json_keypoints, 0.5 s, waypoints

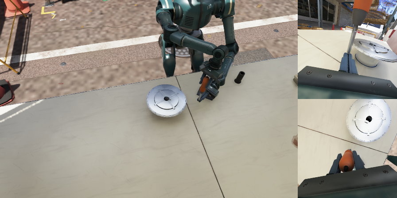R 617 -134 1025, 13 -22 -97, -87 -50 0, 32. L 610 -121 854, 49 -86 -11, -87 -50 0, 2. Base. Camera 1240 -597 1914, -55 13 -83, 22 97 0
{"right": {"points": [601.7, -106.8, 1141.4, 640.0, -120.5, 1025.5, 594.8, -146.6, 1025.5]}, "left": {"points": [551.1, -17.2, 867.9, 600.9, -126.1, 854.3, 619.7, -115.3, 854.3]}, "base": [0.0, 0.0, 0.000]}

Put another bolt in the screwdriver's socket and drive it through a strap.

{"right": {"points": [601.2, -106.9, 1139.2, 625.7, -128.5, 1023.3, 608.1, -138.6, 1023.3]}, "left": {"points": [550.4, -16.4, 871.6, 600.7, -125.1, 859.0, 618.5, -115.0, 859.0]}}
